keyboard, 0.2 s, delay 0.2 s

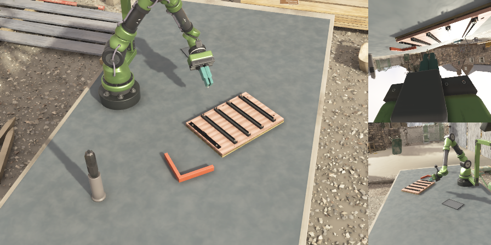R 78 1097 1479, 30 52 -80, 94 1 35, 5. Camera 1203, -1 66 75, 100 2 0

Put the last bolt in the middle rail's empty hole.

> d9 f16 s18 k3 q1 l1 x1
